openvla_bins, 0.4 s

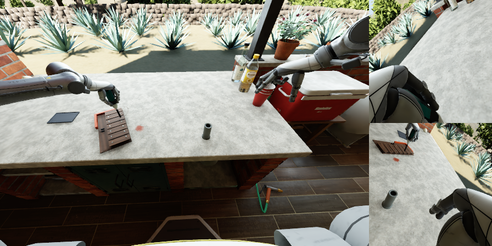R 357 -113 488, 0 70 72, -79 -44 42, 104, tips 9 -10 133, 26 112 135, 7 112 136, -11 43 71. L -388 -114 674, 0 64 77, -50 66 -56, 22, tips 16 -32 133, 25 -65 135, 6 -75 136, -12 -65 131. Base. Camera 554, 0 -69 -72

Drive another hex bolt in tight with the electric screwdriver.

128 128 128 128 128 128 254 128 128 128 128 128 128 128 128 128 128 128 128 128 128 128 128 128 128 16 128 128 128 128 128 128 128 128 128 128 128 128 128 128 128
